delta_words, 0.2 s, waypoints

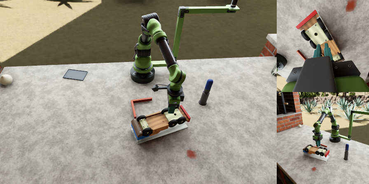R 167 766 628, 1 100 0, -3 0 -100, 14. Camera 1685, 0 71 70, 100 -1 0

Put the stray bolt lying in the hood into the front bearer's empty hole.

R left 18 down 27 near 12 ccw 3
